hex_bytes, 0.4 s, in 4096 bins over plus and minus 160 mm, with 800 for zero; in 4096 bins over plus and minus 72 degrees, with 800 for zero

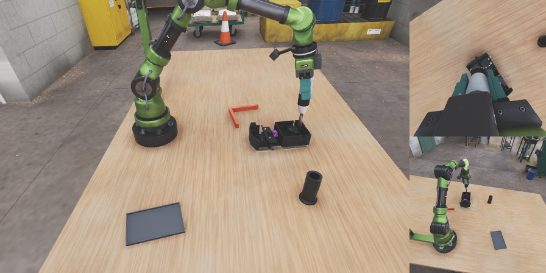R 306 387 732, 21 98 -6, -32 1 -95, 40. Camera 579, -3 60 80, 100 5 0

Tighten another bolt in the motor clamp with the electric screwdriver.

7F5802849800800800AE9
